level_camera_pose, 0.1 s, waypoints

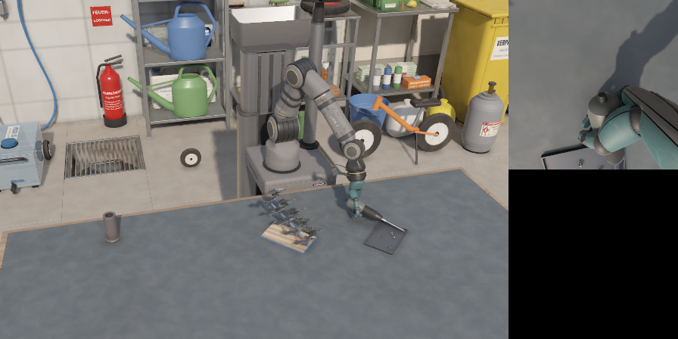R 358 1041 1441, 10 54 -83, 9 83 55, 2, tips 13 29 103, 18 44 104, 3 42 103. Base. Camera 1843, 1 52 86, 100 -1 0
R590760610510554417509583555002t500500500i500500500m500500500 B500500500

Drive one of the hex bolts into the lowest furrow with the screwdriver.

R588759611510554416510583555000t500504500i500496499m501496498
